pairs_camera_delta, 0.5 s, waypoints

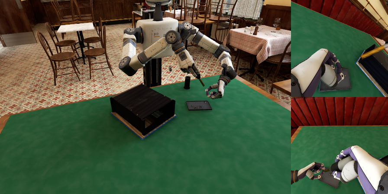R 275 -140 937, 58 54 61, 5 72 -69, 26, tips 16 22 124, 25 62 125, 6 64 125, -10 43 56, -22 42 51. L 378 -11 1067, -89 40 23, -14 -71 69, 0, tips 18 -39 106, 19 -52 107, 6 -44 64, -10 -42 57, -22 -41 52. Base. Camera 1441, -4 -83 -55

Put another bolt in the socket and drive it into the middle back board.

R: position x=-1 y=-1 z=-1 rotation rx=+0.0 ry=+0.0 rz=+0.0 grip=-15 thumb thumb_x=+3 thumb_y=+22 thumb_z=-6 index index_x=-3 index_y=-12 index_z=-4 middle middle_x=+0 middle_y=-12 middle_z=-5 ring ring_x=+0 ring_y=+0 ring_z=+0 little little_x=+1 little_y=-1 little_z=+1 | L: position x=-5 y=-17 z=-10 rotation rx=+0.2 ry=-7.4 rz=+14.4 grip=+1 thumb thumb_x=+0 thumb_y=-2 thumb_z=-2 index index_x=+1 index_y=+3 index_z=-1 middle middle_x=+0 middle_y=+0 middle_z=+0 ring ring_x=+0 ring_y=+1 ring_z=+1 little little_x=+0 little_y=+0 little_z=+0 | base forward=+0 left=+0 turn_left=+0.0
